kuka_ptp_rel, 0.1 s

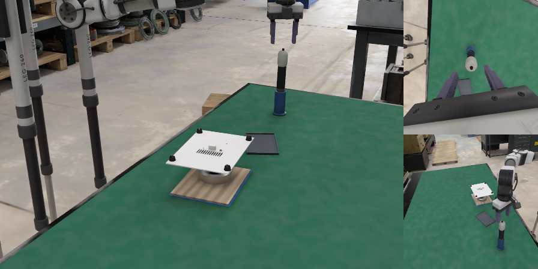R joints -8 100 -90 55 -82 96 -56, 774 392 266, 0 0 -100, 86 51 0, 60. Torso joints 669. Base. Camera 1332 -1239 670, -43 81 -40, 88 47 -1

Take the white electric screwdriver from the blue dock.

PTP_REL {A1 0.18, A2 -1.08, A3 -0.57, A4 0.41, A5 -0.56, A6 -1.11, A7 0.11}
GRIP(52.1)
